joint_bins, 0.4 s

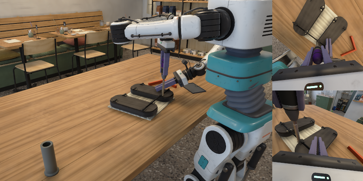R joints 68 20 -121 98 -35 -30 -70, 438 121 59, 45 79 -43, 87 -49 1, 7. L joints 80 41 -83 122 84 -95 -31, 365 143 185, 0 1 -100, 94 -35 0, 32. Torso joints 396. Base. Camera -483 880 565, 76 -51 -40, -55 -83 0

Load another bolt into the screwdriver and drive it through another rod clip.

128 128 128 128 128 128 128 17 128 128 128 128 128 128 128 0 128 128 128 128
